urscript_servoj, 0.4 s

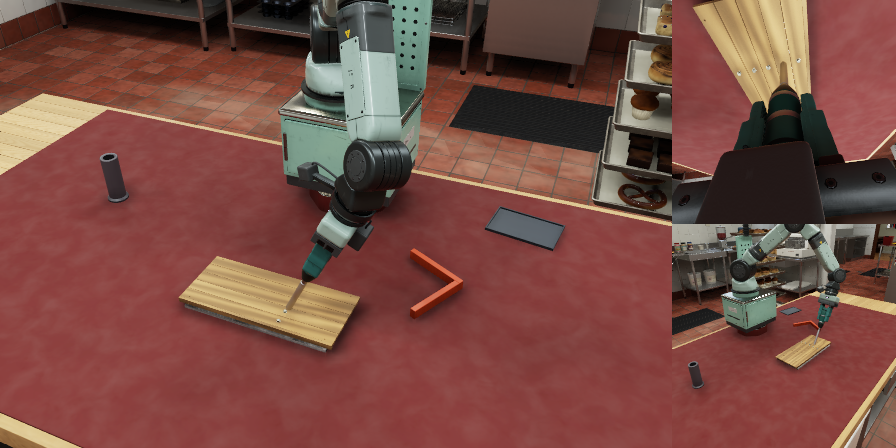R joints -27 45 3 100 -31 52 -37, 436 116 163, -1 -43 -90, 100 -1 0, 32. Camera 1157 458 811, -74 -32 -59, -39 92 -1
servoj([-0.4671, 0.7891, 0.0530, 1.7537, -0.5394, 0.9038, -0.6511])
rq_move(168)

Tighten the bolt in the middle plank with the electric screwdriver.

servoj([-0.1696, 0.6018, 0.1895, 1.9805, -0.4090, 0.6523, -0.8985])
rq_move(254)
